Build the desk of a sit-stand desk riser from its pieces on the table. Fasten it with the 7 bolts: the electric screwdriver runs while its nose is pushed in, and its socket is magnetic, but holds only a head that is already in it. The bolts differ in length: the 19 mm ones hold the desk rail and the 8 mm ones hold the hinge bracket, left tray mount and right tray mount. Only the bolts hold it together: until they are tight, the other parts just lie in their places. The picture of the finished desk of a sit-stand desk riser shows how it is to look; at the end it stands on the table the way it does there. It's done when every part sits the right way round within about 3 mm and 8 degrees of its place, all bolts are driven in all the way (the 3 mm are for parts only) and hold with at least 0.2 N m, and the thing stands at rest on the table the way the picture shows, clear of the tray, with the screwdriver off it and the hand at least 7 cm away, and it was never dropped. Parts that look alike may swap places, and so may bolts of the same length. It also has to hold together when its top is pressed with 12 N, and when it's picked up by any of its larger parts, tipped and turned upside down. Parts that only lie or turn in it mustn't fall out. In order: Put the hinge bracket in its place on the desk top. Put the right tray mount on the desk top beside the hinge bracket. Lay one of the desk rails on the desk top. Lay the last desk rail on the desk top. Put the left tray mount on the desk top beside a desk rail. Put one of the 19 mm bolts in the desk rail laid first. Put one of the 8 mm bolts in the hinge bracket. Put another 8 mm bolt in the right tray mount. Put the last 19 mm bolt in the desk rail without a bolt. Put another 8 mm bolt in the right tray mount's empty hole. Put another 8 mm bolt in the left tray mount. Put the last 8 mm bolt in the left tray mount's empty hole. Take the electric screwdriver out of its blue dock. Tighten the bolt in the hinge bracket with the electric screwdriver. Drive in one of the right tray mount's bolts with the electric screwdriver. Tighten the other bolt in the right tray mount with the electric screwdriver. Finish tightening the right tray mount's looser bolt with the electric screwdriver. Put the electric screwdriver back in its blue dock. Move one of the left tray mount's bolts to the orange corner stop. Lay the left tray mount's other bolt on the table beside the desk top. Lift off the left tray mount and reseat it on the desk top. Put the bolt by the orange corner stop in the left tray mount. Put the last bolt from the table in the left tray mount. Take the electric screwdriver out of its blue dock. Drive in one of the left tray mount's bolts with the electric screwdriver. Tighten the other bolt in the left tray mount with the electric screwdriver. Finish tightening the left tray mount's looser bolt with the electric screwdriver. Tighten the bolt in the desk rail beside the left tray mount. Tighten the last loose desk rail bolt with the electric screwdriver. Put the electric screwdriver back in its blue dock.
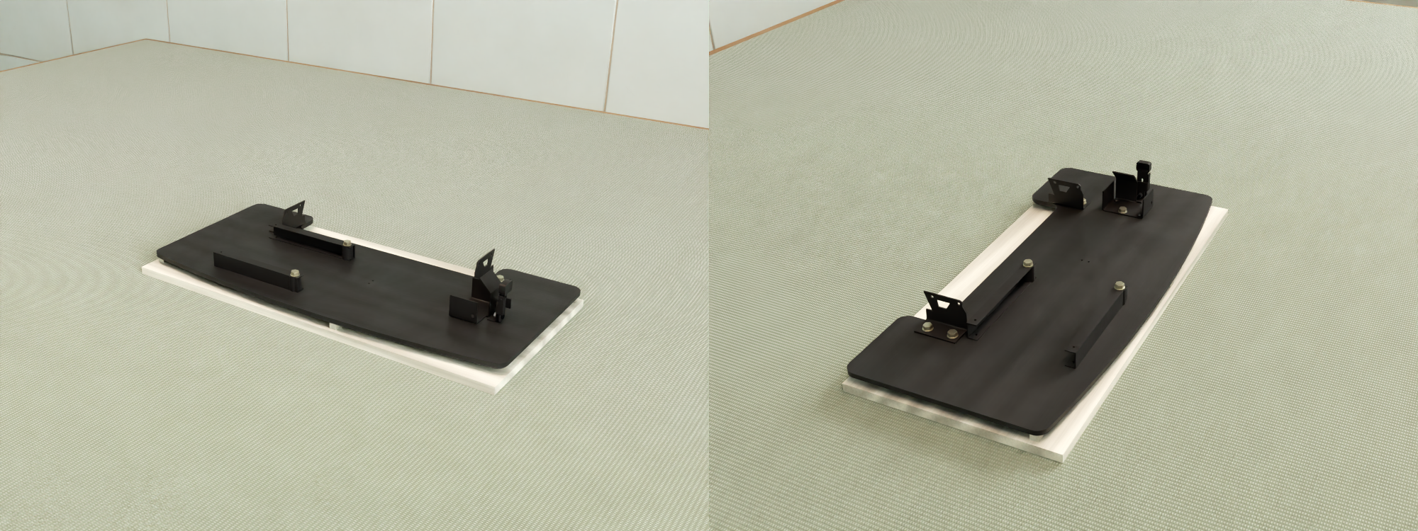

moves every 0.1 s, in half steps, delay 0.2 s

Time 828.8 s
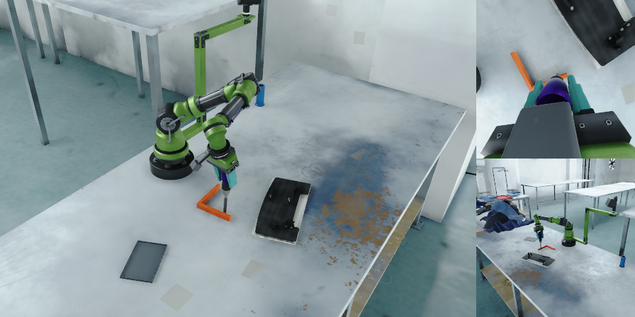C534 R495711534518596519571500430042e511657597

R500476500
R500486500
R501492501
hold
hold
